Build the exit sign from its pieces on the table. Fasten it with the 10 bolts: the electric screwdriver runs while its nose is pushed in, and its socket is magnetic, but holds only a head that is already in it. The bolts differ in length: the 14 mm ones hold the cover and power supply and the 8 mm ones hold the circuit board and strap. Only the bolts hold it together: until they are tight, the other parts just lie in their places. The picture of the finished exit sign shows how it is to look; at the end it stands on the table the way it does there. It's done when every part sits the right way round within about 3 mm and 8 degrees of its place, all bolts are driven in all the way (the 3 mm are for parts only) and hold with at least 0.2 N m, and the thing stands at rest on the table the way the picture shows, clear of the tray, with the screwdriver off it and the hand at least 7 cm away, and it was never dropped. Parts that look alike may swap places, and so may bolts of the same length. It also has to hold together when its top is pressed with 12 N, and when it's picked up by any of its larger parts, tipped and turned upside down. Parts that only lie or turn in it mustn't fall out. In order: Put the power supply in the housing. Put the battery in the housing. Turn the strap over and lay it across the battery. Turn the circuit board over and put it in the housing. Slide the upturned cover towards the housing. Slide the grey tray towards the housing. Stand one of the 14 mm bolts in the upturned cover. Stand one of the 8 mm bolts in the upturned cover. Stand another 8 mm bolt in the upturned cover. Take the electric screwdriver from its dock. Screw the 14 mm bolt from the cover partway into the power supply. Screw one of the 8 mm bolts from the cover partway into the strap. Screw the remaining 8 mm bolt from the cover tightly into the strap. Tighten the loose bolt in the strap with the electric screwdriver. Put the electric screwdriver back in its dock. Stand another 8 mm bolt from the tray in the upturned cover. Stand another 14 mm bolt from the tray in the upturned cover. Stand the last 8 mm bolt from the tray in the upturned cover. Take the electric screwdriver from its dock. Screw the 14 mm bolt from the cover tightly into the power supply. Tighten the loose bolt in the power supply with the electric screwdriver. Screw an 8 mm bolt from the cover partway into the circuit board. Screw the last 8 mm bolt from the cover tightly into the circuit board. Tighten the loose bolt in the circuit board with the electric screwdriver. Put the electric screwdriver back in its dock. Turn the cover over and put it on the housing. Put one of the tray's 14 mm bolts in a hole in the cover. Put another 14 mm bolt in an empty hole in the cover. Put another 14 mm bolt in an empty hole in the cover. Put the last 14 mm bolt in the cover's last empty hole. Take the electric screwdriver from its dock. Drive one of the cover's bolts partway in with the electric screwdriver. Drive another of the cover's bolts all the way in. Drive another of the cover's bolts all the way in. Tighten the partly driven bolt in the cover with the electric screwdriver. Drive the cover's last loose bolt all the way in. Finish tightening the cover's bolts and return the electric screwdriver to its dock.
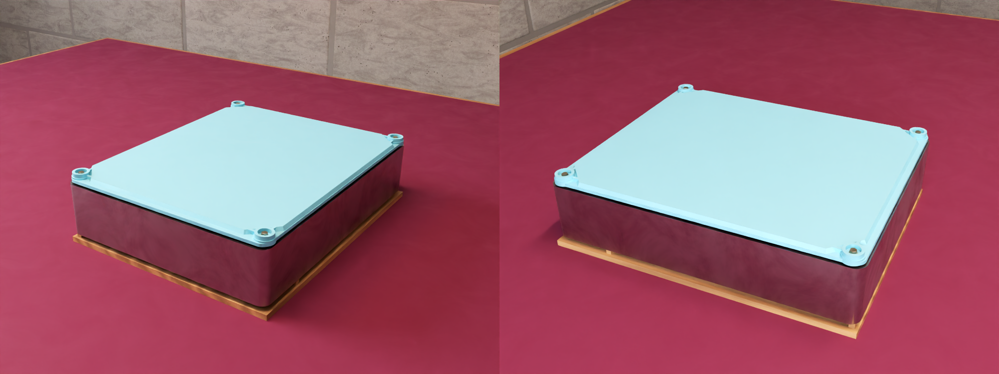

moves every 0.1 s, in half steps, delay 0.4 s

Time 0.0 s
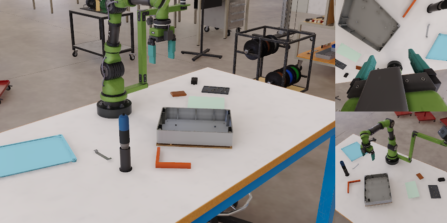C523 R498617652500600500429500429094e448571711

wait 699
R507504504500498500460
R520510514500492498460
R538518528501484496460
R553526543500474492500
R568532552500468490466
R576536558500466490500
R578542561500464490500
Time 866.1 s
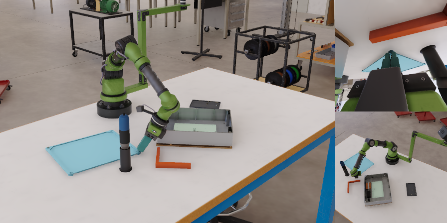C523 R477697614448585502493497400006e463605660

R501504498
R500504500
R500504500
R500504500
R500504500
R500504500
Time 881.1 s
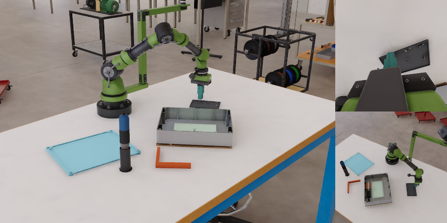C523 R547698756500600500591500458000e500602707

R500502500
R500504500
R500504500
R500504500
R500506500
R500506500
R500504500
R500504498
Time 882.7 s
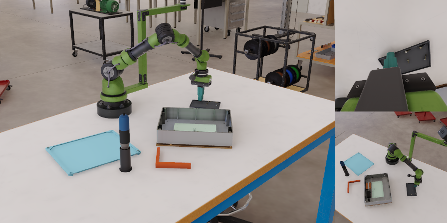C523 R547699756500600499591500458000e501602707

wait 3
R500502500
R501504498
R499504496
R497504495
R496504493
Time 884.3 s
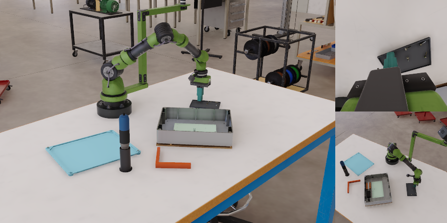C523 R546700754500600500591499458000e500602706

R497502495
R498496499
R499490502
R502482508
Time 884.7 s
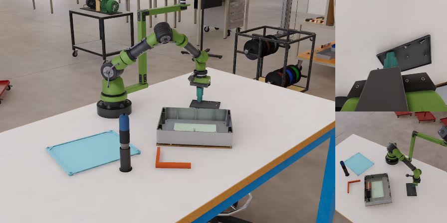C523 R545700752500600500591499458000e499601705

R505478511
R505478513
R506482509
hold
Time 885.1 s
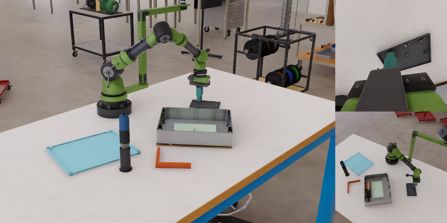C523 R545698752500600500591500458000e498600705

R500498502
hold
hold
hold
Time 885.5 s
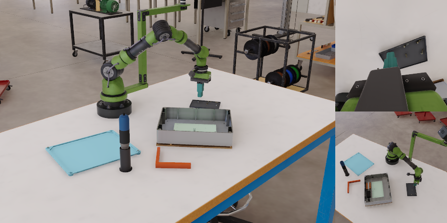C523 R546694754500600500591500458000e498599706

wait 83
R500496500502498501514
R500490500507492502511
R498488499516480506500
R496492499528464512500
R496496499534454514500
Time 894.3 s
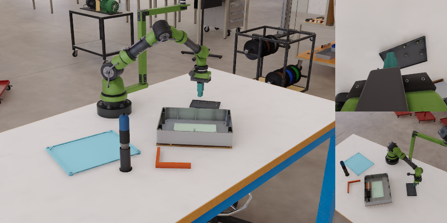C523 R546694754500600500591500459000e498599706

R494498499539448515500
R492498500543448515500
R494496499546448512500e516570445
R493494498549450507500
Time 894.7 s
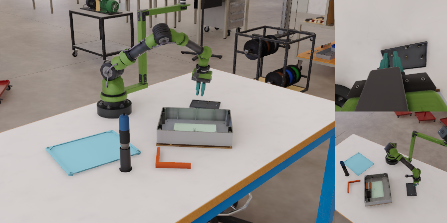C523 R545692754490598517598513483011e498604697

R495494495552452502500
R495494497551456500500
R495494497549460499500
R494494499541468498500
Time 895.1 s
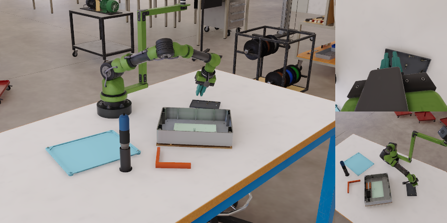C523 R544691754471586541595520526011e501618685

R496496499529478499500
R498498499516486500500
hold
hold
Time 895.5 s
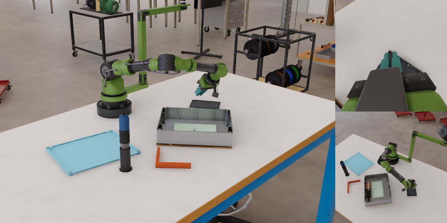C523 R543690753456569558582504557011e503631680

hold
hold
hold
hold
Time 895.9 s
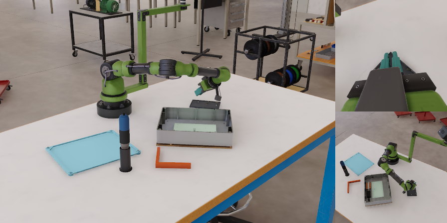C523 R542689753453564560579500562011e504634680

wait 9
R500504500
R500512500
R500520502
R499524502
R496526501
R498524500
R500518500
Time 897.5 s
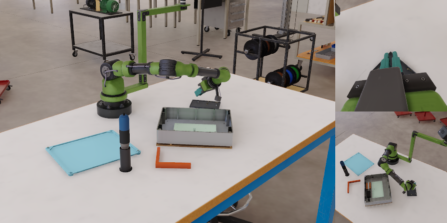C523 R542691753453565560579500562011e504635681

R500510502
hold
hold
hold
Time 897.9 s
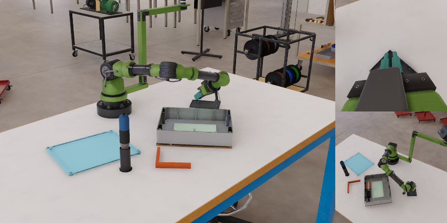C523 R542696753453564560579500562011e505637681

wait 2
R500504500
R500508500
R500510500
R500510498
R500508498
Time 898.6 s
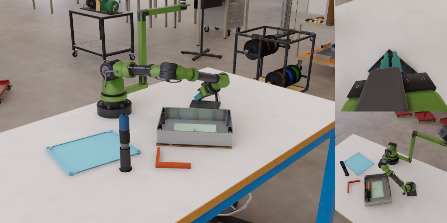C523 R542697753453564560579500562011e505638681

R500510498
R500500500
hold
hold
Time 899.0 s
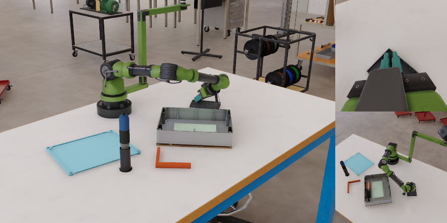C523 R542699753453564560579500562011e505638681

hold
hold
hold
hold
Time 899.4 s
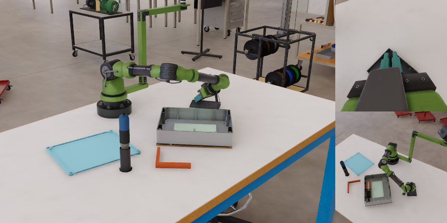C523 R542699753453564560579500562011e505638681

R500500498
R501500496
hold
R501500498
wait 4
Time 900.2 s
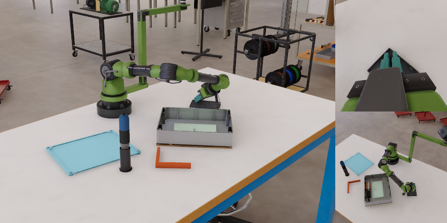C523 R542699753453564560579500562011e505638681

hold
R500500502
R503502503
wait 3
R500502500
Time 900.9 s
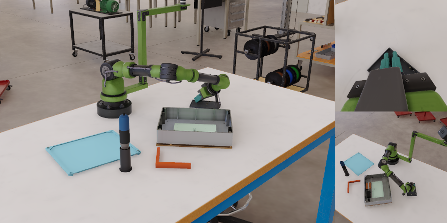C523 R542699753453564560579500562011e505638681

hold
R500502500500500500497
R500502500500500500507
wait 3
R500502500500500500497
hold
hold
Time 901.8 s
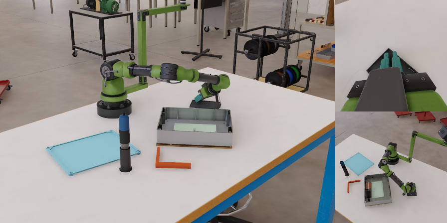C523 R542699753453564560579500562008e505638681

hold
hold
hold
hold
hold
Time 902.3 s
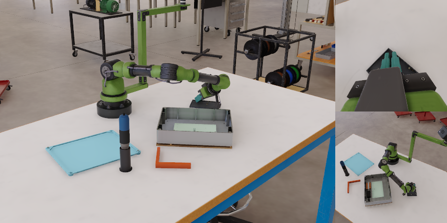C523 R542699753453564560579500562007e506639681

R500502500500500498507
hold
hold
hold
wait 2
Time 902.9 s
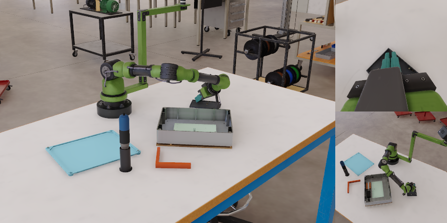C523 R542699753453564560578500562006e505638681

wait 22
R500500498
R500488498
R500470500
R500444500
R499424496
R499414480496506501500
R502418456490512500500
R503448427483520498500
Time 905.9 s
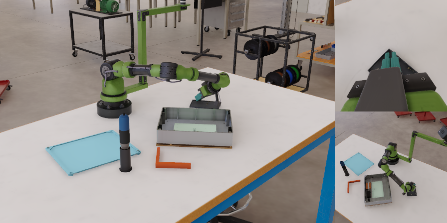C523 R542694753453565560579499562006e504634681

R502486407479528497500e446458453
R504504394474534496500
R503502392474534496500
R501500393472532496500
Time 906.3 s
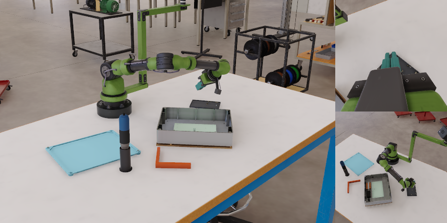C523 R543677746457568560582502557006e497622677

R497502394472532496500
R490504391473534498500e442464479
R484504391473536498500
R477504396473536500500
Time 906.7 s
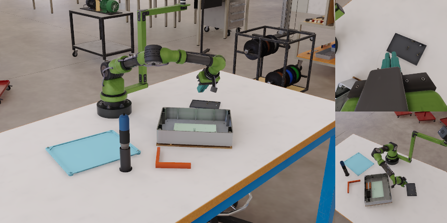C523 R543677724474580554594508533006e484613668

R468504401472534503500
R462504400472534505500
R457504397472536505500e448466504
R451504397472536505500
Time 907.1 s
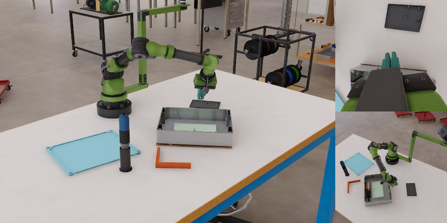C523 R541677700489590542599510506006e471605665

R448502401473536507500
R445498406473536507500
R441496409473536508500
R433498411474536510500e467476518
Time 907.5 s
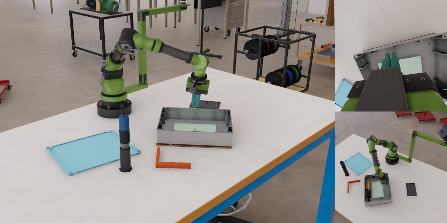C523 R532678678495597525597511477006e460597666

R426502413474536510500
R417502419474536512500
R413500428475538514500
R410500433477538514500
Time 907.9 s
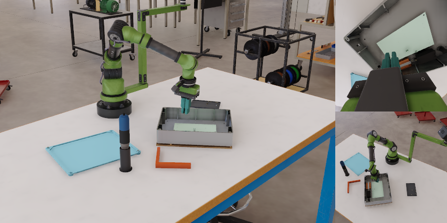C523 R520678658494600506586508450006e452590670

R407502436477536514500e481486515
R405498438477536514500
R406498442477536516500
R416520448479532513500
